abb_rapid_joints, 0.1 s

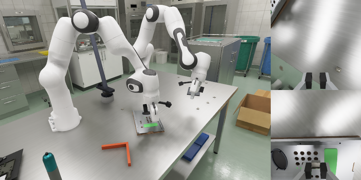R joints 58 27 -15 131 32 22 -34, 467 -17 53, -1 11 -99, 74 -67 -8, 15. L joints -3 20 11 132 39 33 -10, 573 255 101, -2 -40 -92, -28 88 -38, 14. Camera 964 -655 585, -64 65 -41, 73 69 -5
T_ROB_R: MoveAbsJ [57.6,27.5,-15.1,130.7,32.4,21.7,-33.8], vmax, fine, tool0;
T_ROB_R: g_MoveTo 15.2;
T_ROB_L: MoveAbsJ [-2.8,19.9,10.7,131.7,38.6,32.7,-9.9], vmax, fine, tool0;
T_ROB_L: g_MoveTo 13.7;

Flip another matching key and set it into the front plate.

T_ROB_R: MoveAbsJ [63.0,29.8,-20.2,129.1,25.1,24.3,-27.3], vmax, fine, tool0;
T_ROB_R: g_MoveTo 0.0;
T_ROB_L: MoveAbsJ [3.5,23.2,3.2,129.9,21.4,27.5,-4.6], vmax, fine, tool0;
